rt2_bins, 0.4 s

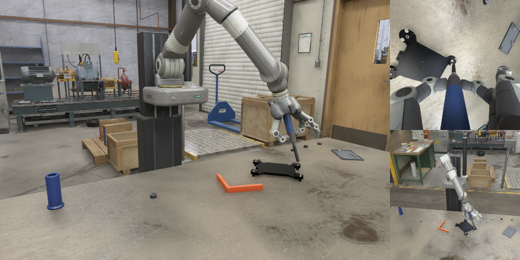R 584 299 144, 10 36 -93, 25 89 37, 23, tips 0 -26 158, 30 103 173, 0 20 160, -30 95 176. Base. Camera 1360 -598 426, -85 48 -22, 49 87 0

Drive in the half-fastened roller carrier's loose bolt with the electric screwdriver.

0 129 163 138 72 141 156 242 128 128 128 128 128 128 128 128 128 128 128 128 128 128 128
